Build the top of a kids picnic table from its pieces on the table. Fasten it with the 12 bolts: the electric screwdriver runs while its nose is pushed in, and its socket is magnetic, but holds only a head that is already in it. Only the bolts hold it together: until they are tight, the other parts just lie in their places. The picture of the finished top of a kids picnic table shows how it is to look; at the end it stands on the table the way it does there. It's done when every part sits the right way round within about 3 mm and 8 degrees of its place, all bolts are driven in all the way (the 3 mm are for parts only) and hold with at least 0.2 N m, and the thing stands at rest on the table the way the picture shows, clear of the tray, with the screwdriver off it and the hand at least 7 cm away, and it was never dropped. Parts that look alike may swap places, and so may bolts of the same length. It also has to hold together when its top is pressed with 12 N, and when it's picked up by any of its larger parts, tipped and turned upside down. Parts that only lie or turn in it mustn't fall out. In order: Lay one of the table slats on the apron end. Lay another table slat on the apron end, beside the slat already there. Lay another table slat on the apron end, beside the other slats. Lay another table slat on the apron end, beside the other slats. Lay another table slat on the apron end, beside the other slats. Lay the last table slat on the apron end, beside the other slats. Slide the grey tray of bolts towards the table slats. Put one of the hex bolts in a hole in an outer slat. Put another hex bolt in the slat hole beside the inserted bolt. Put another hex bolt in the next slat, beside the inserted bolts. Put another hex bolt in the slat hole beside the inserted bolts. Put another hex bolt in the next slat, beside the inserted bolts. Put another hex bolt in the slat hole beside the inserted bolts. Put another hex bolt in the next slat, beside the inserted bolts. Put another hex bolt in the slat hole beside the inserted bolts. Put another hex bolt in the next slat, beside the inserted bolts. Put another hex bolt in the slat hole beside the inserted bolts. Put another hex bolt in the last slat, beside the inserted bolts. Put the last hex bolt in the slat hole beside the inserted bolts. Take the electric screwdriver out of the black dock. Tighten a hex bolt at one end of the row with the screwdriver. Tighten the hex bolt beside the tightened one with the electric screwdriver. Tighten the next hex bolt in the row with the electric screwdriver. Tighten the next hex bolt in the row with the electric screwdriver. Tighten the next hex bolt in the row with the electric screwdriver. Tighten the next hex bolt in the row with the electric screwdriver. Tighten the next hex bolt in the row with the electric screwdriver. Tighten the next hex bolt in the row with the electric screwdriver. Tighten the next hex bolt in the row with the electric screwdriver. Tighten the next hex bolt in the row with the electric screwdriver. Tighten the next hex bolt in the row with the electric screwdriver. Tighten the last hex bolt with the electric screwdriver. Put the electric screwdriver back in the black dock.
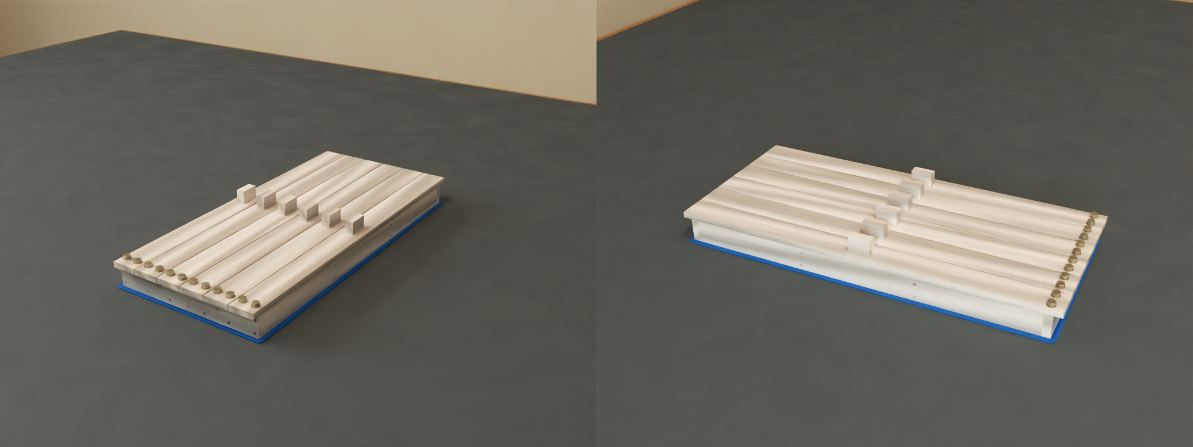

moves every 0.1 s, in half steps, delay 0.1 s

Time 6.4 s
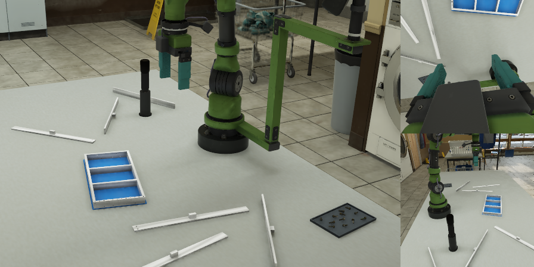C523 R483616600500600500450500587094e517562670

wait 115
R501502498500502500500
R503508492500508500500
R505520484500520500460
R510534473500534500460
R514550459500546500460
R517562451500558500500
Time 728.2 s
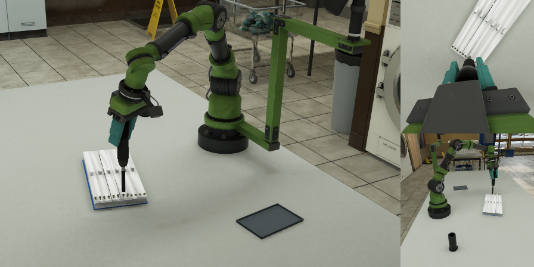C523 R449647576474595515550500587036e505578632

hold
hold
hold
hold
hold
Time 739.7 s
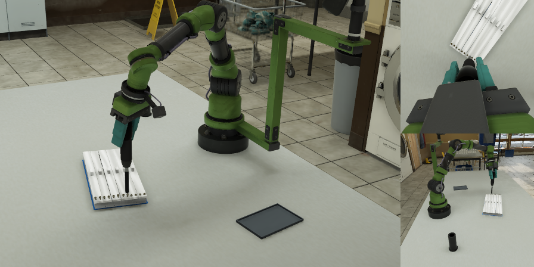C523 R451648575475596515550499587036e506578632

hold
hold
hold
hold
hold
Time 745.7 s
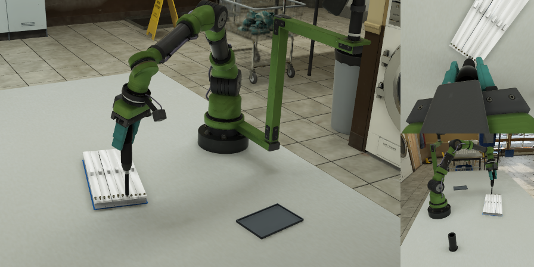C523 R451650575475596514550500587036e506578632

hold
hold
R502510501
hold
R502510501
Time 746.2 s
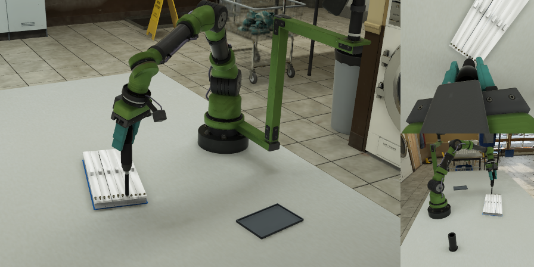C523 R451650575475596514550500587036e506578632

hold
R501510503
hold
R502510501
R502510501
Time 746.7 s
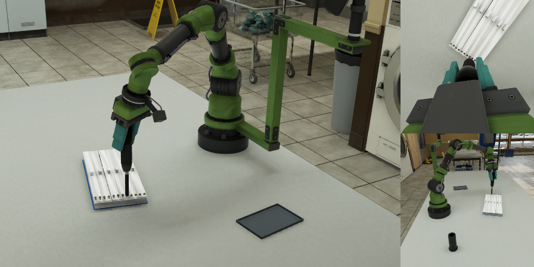C523 R451650575475596514550500587036e506578632

hold
hold
hold
R502510501
hold
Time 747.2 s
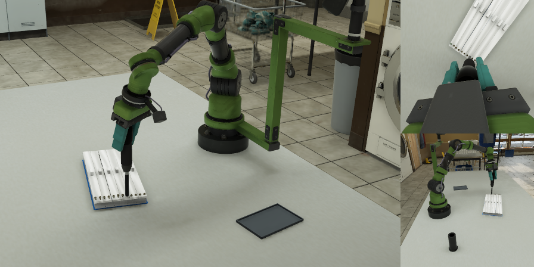C523 R451651575475596514550500587036e506579632

hold
R501510503
hold
R502510501
R502510501
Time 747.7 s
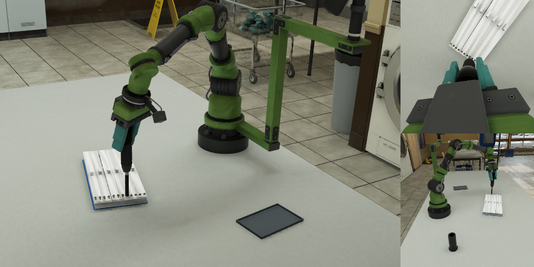C523 R451651575475596514550500587036e506579632

hold
hold
R502510501
hold
hold
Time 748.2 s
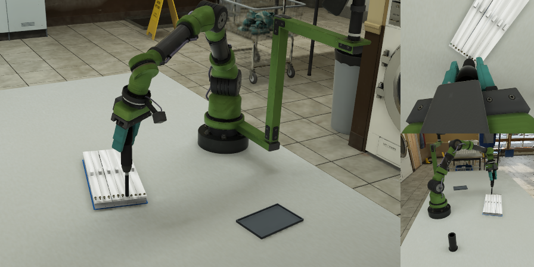C523 R451651575475596515550500587036e506579632

R501510503
hold
R502510501
R502510501
hold
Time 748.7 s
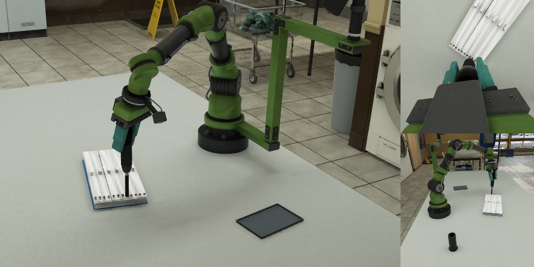C523 R451651575475596514549500587036e506579632

hold
hold
hold
hold
hold
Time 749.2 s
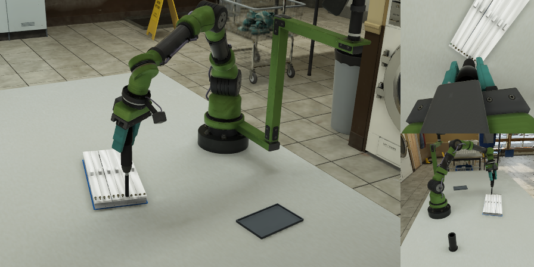C523 R451651575475596514550500587036e506579632

hold
hold
hold
hold
hold
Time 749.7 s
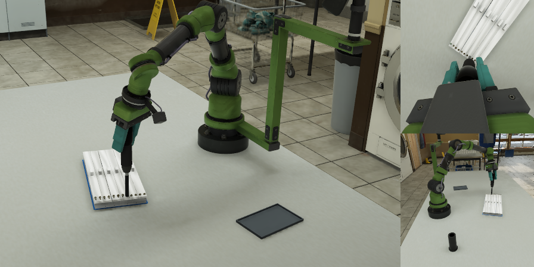C523 R451651575475596514550500587036e506579632

hold
hold
hold
hold
hold
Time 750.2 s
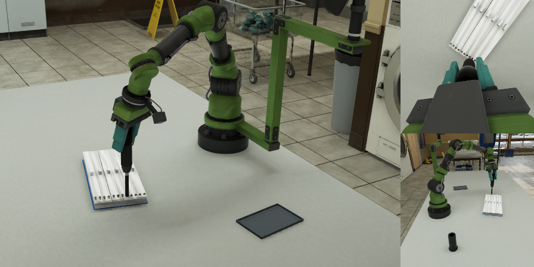C523 R451651575475596514550500587036e506579632

hold
hold
hold
hold
hold
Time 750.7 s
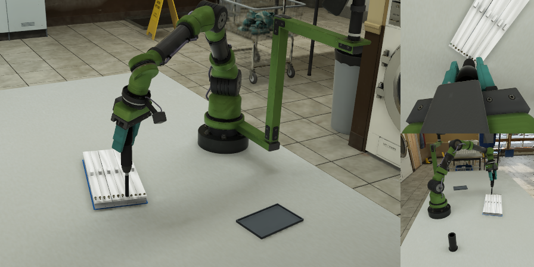C523 R451651575475596514550500587036e506579632

hold
hold
hold
hold
hold
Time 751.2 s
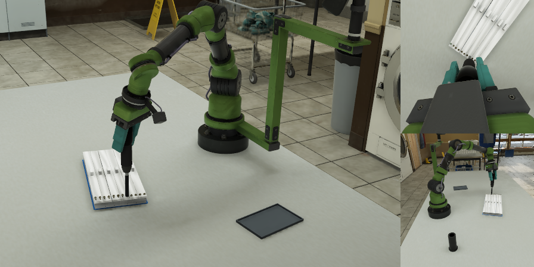C523 R451651575475596514550500587036e506579632

hold
hold
hold
hold
hold
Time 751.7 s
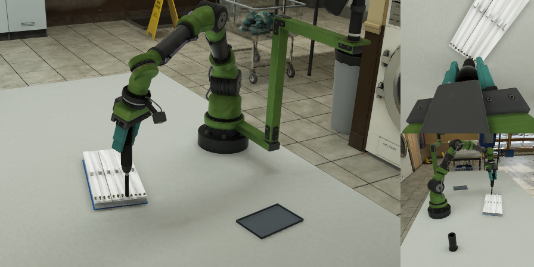C523 R451651575475596514550500587036e506579632

hold
hold
hold
hold
hold
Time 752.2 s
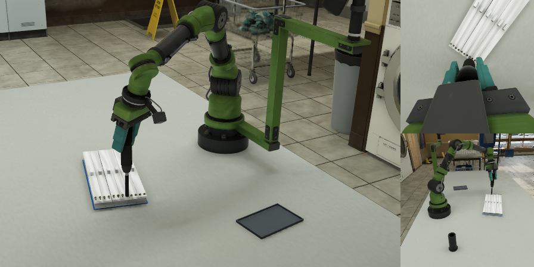C523 R451651575475596514550500587036e506579632

hold
hold
hold
hold
hold
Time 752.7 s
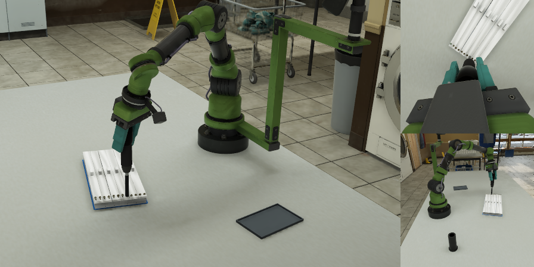C523 R451651575475596514550500587036e506579632

hold
hold
hold
hold
hold
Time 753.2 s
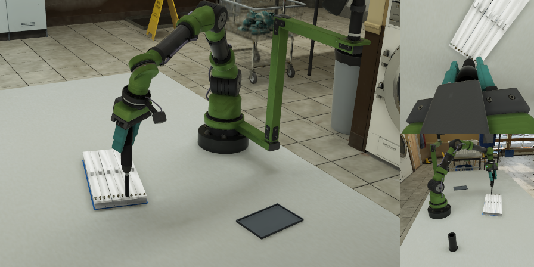C523 R451651575475596514550500587036e506579632

hold
hold
hold
hold
hold
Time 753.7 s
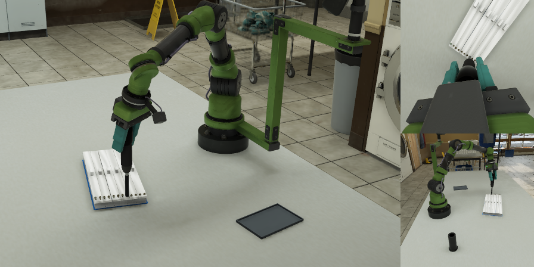C523 R451651575475596514550500587036e506579632

hold
hold
hold
hold
hold
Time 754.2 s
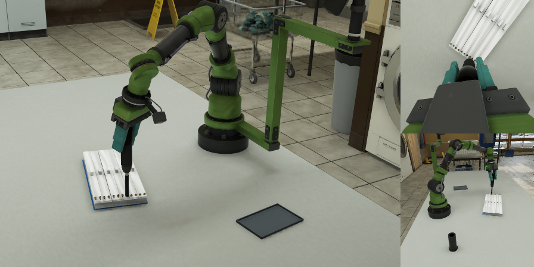C523 R451651575475596514550500587036e506579632

R502508501501496498500
R500504500501490498500
R498498499501490498500
R500494500
R501492498
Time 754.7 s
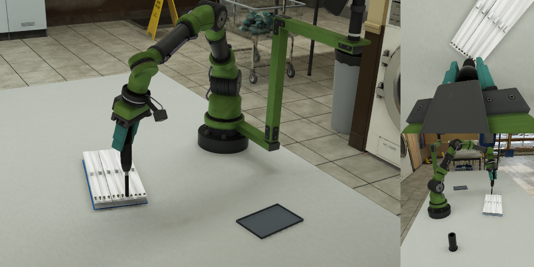C523 R451650575475596513545500589036e505578632

R501488498502502501500
R497488498500504500500
R491492499500506500500
R488494500500506500500
R488494497500506500500
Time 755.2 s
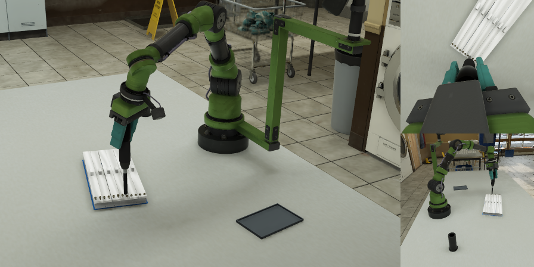C523 R449648575475596515548499588036e505579631

R490496496
hold
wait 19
R500500500
hold
R500502500
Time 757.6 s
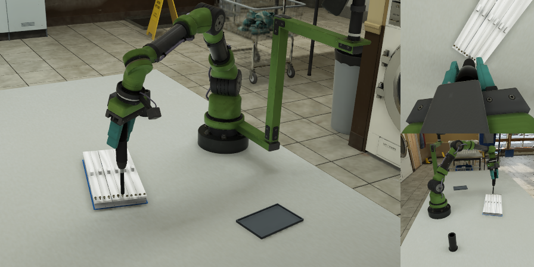C523 R448648574475596515550499587036e504580630

R500502500
R502504501
R502504501
R502506501
R501508503
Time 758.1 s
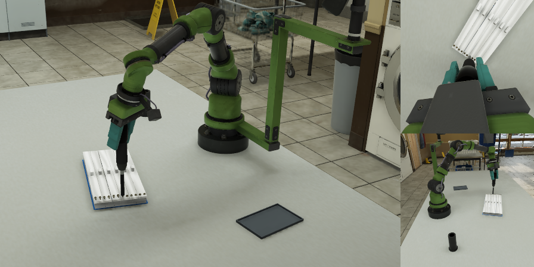C523 R448649574475596515550500587036e504580630

R501508503
R502508501
hold
R502508501
hold
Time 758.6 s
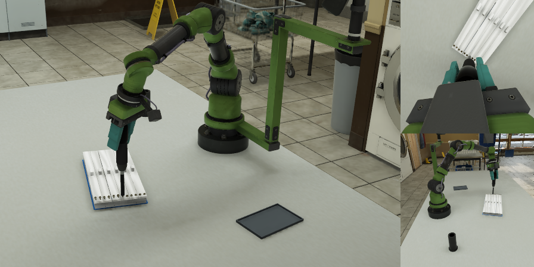C523 R448650575475596515550500587036e504580630

hold
hold
hold
hold
hold
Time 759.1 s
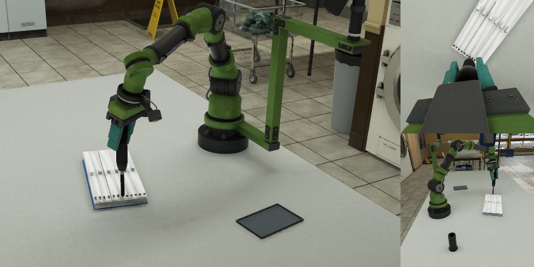C523 R448650574475596515550500587036e504580630

hold
hold
hold
hold
hold
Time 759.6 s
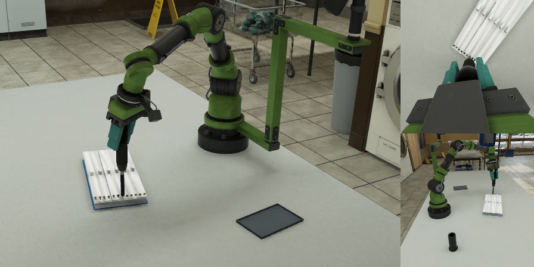C523 R448650575475596515550500587036e504580630

hold
hold
hold
hold
hold
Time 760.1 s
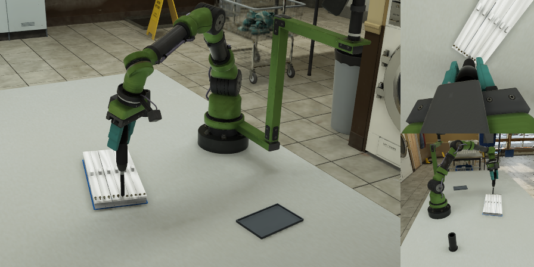C523 R448650575475596515550500587036e504580630

hold
R501508503
hold
R501510503
hold
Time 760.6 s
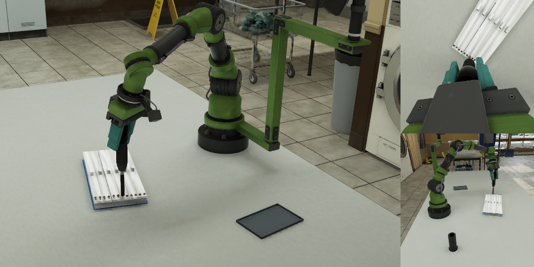C523 R448650575475596514550500587036e504580631

hold
R502510501
hold
hold
R501510503
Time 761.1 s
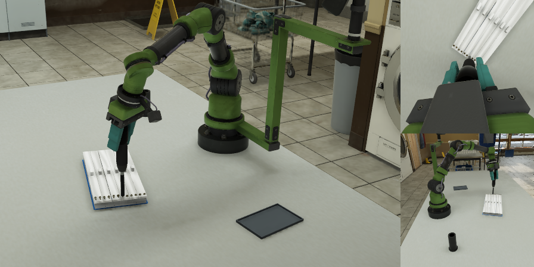C523 R448650575475596514550500587036e504580630

hold
hold
R502510501
hold
hold
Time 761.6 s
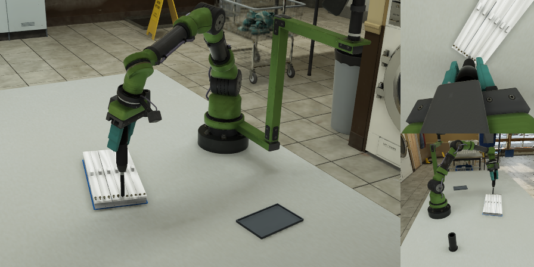C523 R448651575475596514550500587036e504580630

R501510503
hold
R501510503
R502510501
hold
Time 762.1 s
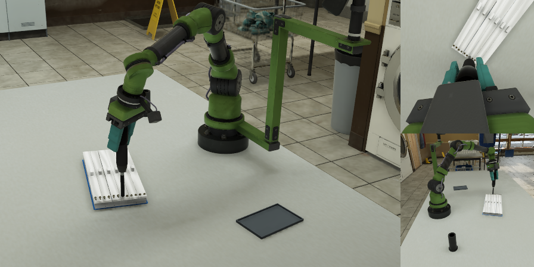C523 R448651575475596514550500587036e504580630

hold
R501510503
hold
R501510503
hold
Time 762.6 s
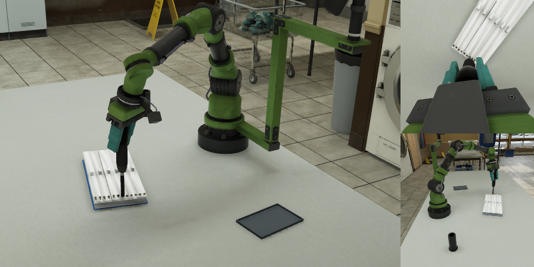C523 R448651575475596514550500587036e504580630

R502510501
hold
hold
R501510503
hold
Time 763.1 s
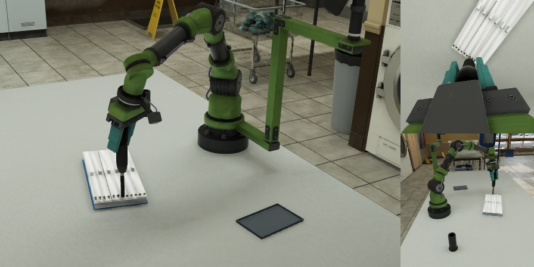C523 R448651575475596515550500587036e504580630

R501510503
hold
R502510501
hold
hold
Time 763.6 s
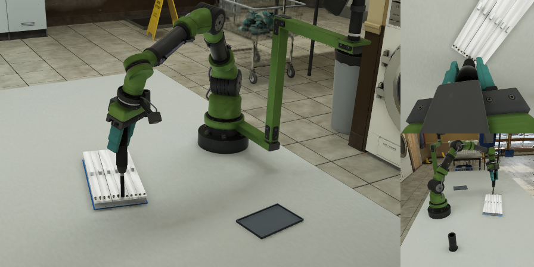C523 R448651575475596514549500587036e504580630

hold
hold
hold
hold
hold
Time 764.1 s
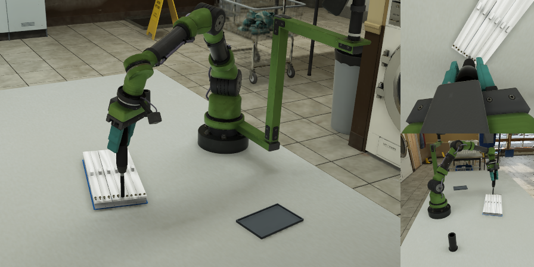C523 R448651575475596514550500587036e504580630

hold
hold
hold
hold
hold
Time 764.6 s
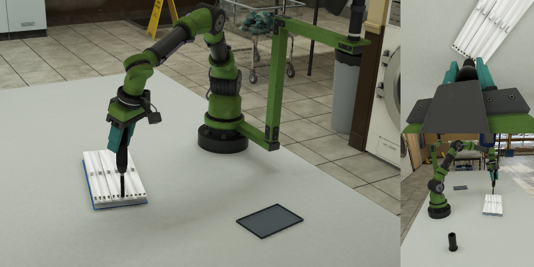C523 R448651575475596515550500587036e504580630

hold
hold
hold
hold
hold
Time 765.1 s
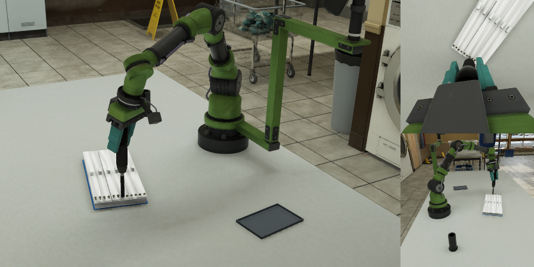C523 R448651575475596515550500587036e504580630

hold
R500506500501496498500
R500498500501490498500
R500492500500490500500
R500490500
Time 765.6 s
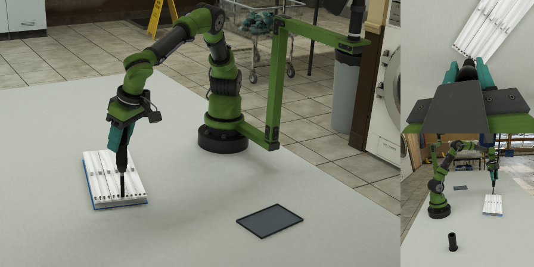C523 R448650574474596513546500589036e504579631

R498486499
R498486499501504498500
R494490498500506500500
R490492496500506500500
R489494495500506500500
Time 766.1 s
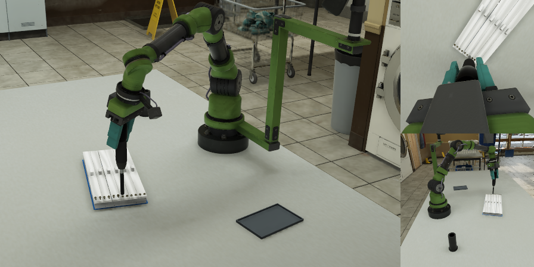C523 R447648574475596514547500588036e503580630

R488498497500506500500
R492498497
R497498498
hold
hold
